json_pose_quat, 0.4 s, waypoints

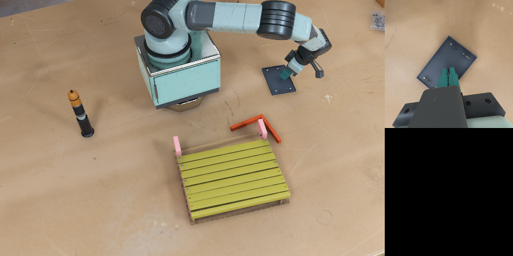R 86 397 32, -34 -28 -90, -63 78 0, 6. Camera 1105 -281 1219, -60 17 -78, 33 94 -5
{"arm": {"position": [0.086, 0.397, 0.032], "rotation": [0.212, 0.324, -0.919, 0.076], "gripper": 0.006}}

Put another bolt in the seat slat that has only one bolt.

{"arm": {"position": [0.085, 0.399, 0.032], "rotation": [0.226, 0.029, -0.974, 0.005], "gripper": 0.003}}
